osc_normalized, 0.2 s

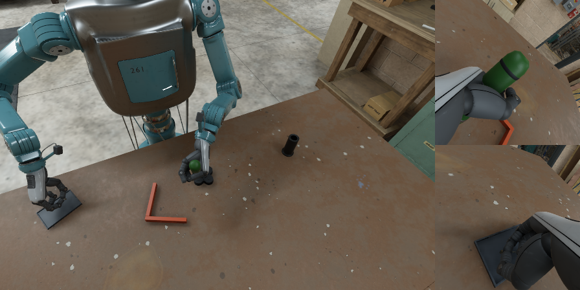R 393 -406 14, 8 32 -95, 84 -54 -11, 0, tips 18 39 106, 20 53 108, 6 44 68. L 552 -52 156, 11 -97 -23, -87 -20 45, 0, tips 35 -64 103, 20 -37 68, 5 -38 66. Base. Camera 893 -102 744, -54 28 -79, 43 90 3

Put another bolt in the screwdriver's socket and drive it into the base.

[0.000, 0.000, 0.028, 0.000, 0.000, 0.000, 1.00, 0.000, 0.000, 0.000, 0.000, 0.000, 0.000, 0.000, 0.000, -0.012, 0.000, 0.000, 0.000, 0.000, 0.000, 0.000, 1.00, 0.000, 0.000, 0.000, 0.000, 0.000, 0.000, 0.000, 0.000, 0.000, 0.000, 0.000, 0.000]
